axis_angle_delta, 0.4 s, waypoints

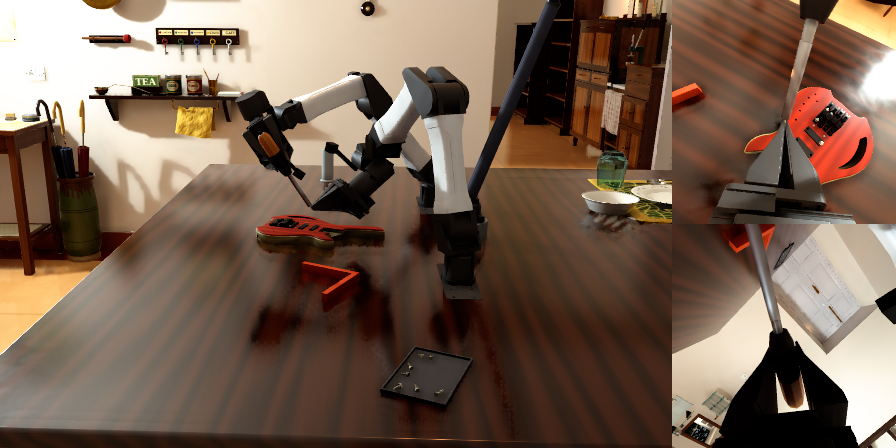R 442 102 957, -27 96 -10, -83 -17 54, 29. L 368 75 854, 73 27 -63, 34 -94 -2, 0. Camera 263 1599 1262, 4 -96 -28, -100 -4 1

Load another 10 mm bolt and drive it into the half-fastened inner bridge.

right position: 0.0 0.0 0.2; rotation: 0.08 -0.98 0.15 0.1; gripper: 1.9
left position: 0.1 0.0 0.2; rotation: 0.21 -0.97 0.15 0.7; gripper: 0.0
